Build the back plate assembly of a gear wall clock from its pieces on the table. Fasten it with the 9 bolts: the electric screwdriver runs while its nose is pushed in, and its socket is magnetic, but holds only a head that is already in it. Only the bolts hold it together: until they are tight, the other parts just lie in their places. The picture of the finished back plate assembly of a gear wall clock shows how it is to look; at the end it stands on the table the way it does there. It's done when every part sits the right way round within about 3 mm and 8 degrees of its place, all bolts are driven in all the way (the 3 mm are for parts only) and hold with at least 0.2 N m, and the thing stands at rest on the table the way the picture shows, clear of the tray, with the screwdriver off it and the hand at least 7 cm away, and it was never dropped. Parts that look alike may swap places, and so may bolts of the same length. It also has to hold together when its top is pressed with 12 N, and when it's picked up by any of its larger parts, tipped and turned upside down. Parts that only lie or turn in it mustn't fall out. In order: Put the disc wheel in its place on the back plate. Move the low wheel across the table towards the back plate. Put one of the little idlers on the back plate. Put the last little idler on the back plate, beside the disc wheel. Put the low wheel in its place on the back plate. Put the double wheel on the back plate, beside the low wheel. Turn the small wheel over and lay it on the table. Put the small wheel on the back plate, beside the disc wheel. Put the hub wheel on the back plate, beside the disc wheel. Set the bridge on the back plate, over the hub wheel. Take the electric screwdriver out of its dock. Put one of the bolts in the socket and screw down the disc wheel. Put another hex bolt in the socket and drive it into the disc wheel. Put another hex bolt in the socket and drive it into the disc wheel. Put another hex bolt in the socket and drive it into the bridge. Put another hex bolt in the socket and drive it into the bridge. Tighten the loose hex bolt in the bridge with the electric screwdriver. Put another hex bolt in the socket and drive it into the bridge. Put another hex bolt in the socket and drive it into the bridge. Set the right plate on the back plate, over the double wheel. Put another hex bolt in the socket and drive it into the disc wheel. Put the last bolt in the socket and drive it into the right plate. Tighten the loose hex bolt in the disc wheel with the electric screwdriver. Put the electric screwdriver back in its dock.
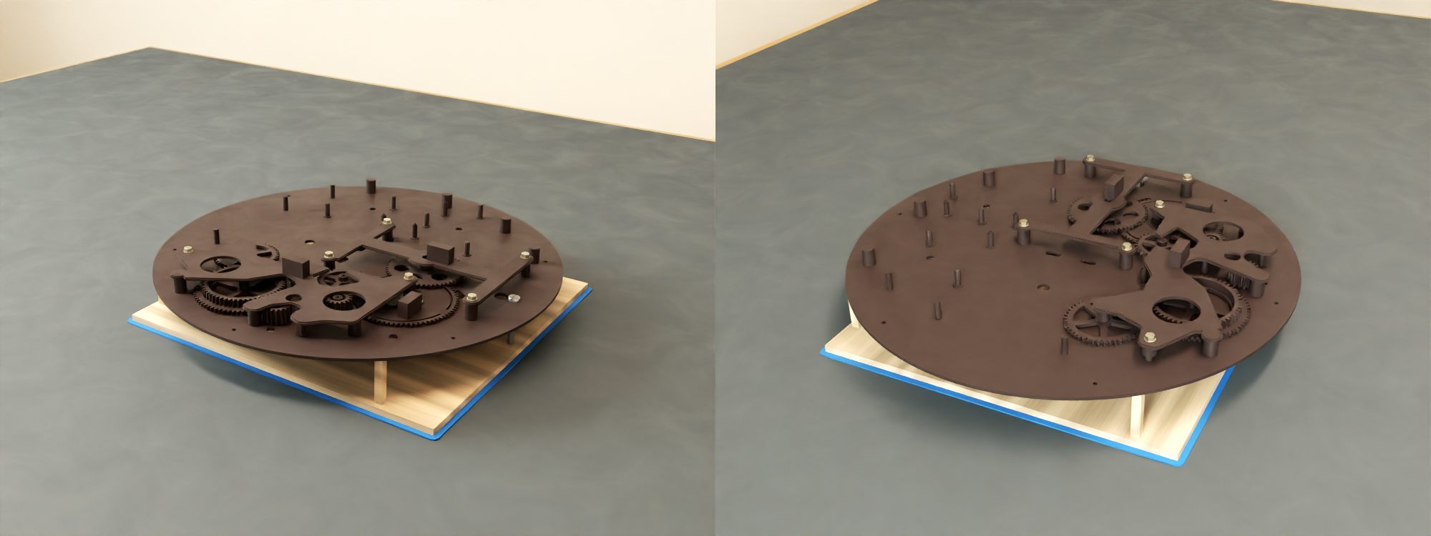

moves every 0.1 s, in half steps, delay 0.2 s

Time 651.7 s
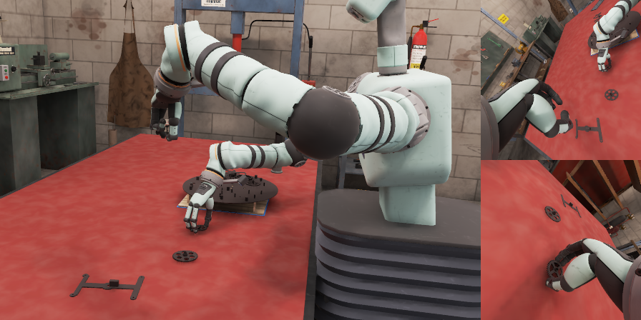C514 R482615543500600500436500423034t513516605i520563606m505562605e551576609 L470540465499600500558500418007t514475590i515447591m505463562e533516397

hold
hold
R502494502
R502486502
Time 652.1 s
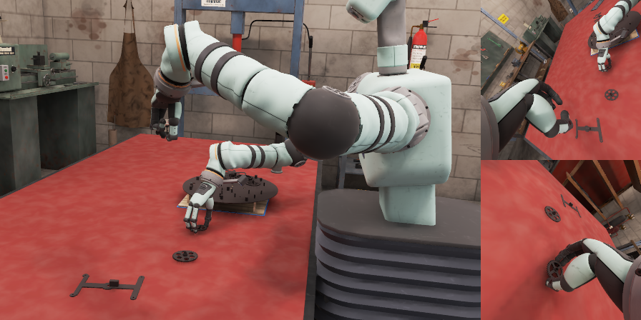C514 R482615543500600500436500423034t513516605i520563606m505562605e551576609 L470540465499600500558500418007t514475590i515447591m505463562e533516397

R502478502
R502474502
R502476502
hold
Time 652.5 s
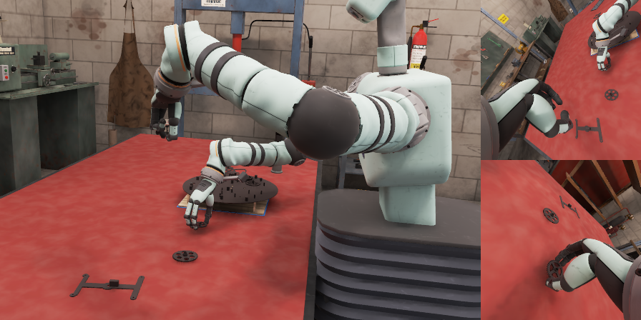C514 R482611543500600500436500423034t513516605i520563606m505562605e550574610 L470540465499600500558500418007t514475590i515447591m505463562e533516397

hold
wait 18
R502496500
R502484500
R502470502
